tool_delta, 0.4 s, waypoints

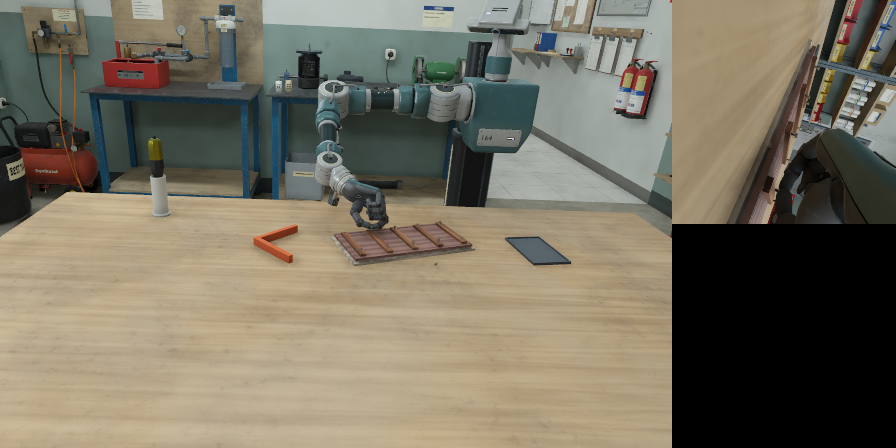R 110 494 1166, 5 47 -88, 100 0 6, 0, tips 18 40 106, 19 53 108, 7 43 71, -10 40 64, -22 39 58. Base. Camera 527, 2 38 92, 100 -4 0

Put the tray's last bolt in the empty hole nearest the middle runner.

R502499501500500500501t500501499i500500499m500500500r500500500l500500500 B500500500
